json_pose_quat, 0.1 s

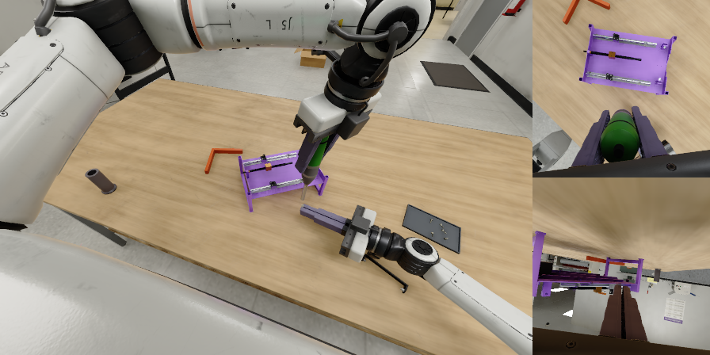R 434 3 79, 26 95 -18, -97 26 0, 2. L 450 26 251, 13 16 -98, 78 -63 0, 37. Base. Head 18 50. Camera 144 24 541, 61 20 -76, 32 -95 0
{"right": {"position": [0.434, 0.003, 0.079], "rotation": [0.507, -0.467, 0.611, 0.389], "gripper": 0.002}, "left": {"position": [0.450, 0.026, 0.251], "rotation": [0.046, -0.897, -0.430, -0.094], "gripper": 0.037}, "base": [0.000, 0.000, 0.000], "head": [0.321, 0.867]}

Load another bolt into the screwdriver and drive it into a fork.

{"right": {"gripper": 0.000}, "left": {"position": [0.448, 0.026, 0.244], "rotation": [0.046, -0.890, -0.443, -0.094], "gripper": 0.000}}
